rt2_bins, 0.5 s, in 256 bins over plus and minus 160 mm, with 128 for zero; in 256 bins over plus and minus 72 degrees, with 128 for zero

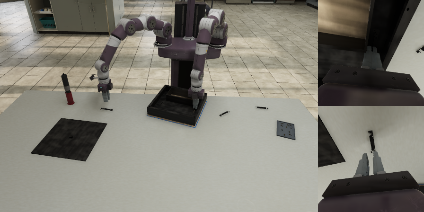R 444 -525 93, 0 0 -100, -99 17 0, 16. L 412 42 37, 3 5 -100, 33 94 5, 2. Base. Camera 1647 -126 877, -82 -5 -56, -6 100 0

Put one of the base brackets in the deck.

0 128 128 128 128 128 128 211 128 129 126 128 128 128 245 128 128 128
